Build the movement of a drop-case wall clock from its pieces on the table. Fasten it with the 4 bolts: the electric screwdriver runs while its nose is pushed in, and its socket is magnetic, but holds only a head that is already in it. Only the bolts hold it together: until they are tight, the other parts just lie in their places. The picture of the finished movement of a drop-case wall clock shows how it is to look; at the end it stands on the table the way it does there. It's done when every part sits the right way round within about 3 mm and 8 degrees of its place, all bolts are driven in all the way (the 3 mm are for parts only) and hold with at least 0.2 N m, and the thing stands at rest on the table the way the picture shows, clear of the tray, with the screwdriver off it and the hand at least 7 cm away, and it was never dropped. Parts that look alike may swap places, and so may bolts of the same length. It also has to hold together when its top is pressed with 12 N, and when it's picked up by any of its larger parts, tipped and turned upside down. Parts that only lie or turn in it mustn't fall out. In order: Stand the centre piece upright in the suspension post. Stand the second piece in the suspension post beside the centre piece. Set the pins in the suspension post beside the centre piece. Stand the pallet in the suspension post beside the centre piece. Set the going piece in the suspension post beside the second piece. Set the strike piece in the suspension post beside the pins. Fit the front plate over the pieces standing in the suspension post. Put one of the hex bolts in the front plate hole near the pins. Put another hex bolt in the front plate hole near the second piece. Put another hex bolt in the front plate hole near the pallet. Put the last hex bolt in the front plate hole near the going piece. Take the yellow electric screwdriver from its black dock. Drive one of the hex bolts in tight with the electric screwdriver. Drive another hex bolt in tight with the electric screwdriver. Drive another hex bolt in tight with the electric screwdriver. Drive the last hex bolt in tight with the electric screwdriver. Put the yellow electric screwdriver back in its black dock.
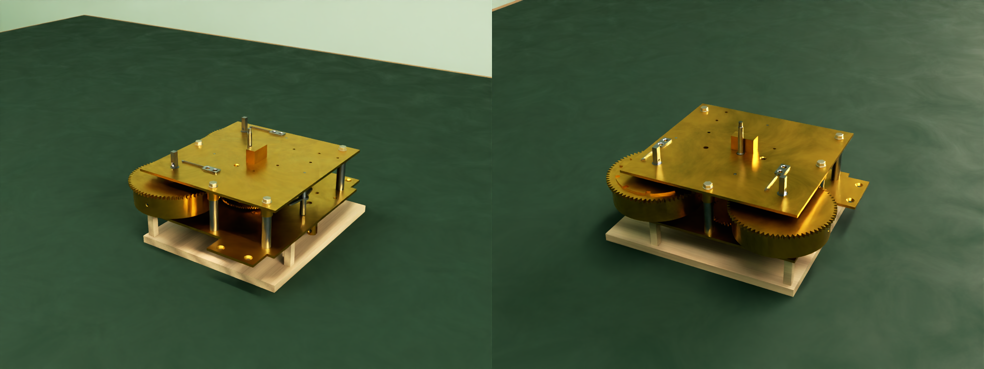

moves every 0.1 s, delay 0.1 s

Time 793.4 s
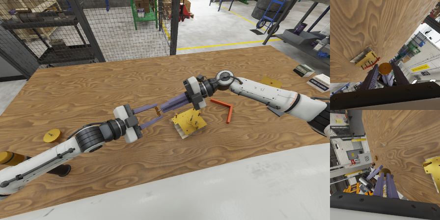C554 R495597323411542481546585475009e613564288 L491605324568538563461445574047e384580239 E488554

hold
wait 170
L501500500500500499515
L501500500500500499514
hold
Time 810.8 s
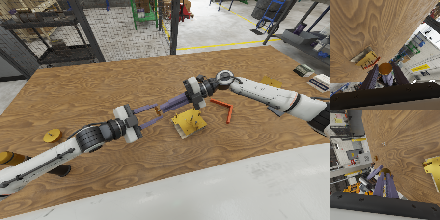C554 R495597323412542480546585475009e613564288 L491605324568538563461446574047e384581239 E488554

hold
hold
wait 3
L499500499
L497499498
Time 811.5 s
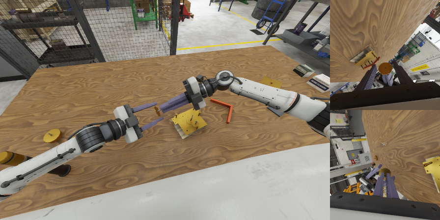C554 R495597323411542481546585475009e613564288 L491605324568537563461446574061e384581239 E488554

L495498495
L492496491
R500500500499500499500 L488494489500500501500
R501500500499501497500 L486492487499502504500
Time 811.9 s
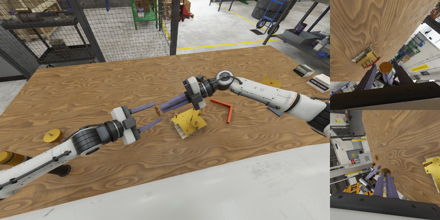C554 R495597323411542480546585474009e613564288 L489604321568538563461446574061e381578235 E488554

R503501499498502495500 L487491486498505508540
R506504499496504491500 L490490487496508512540
R508506499494506486500 L493489488494512516540
R511508499492508482500 L495488491493516519540
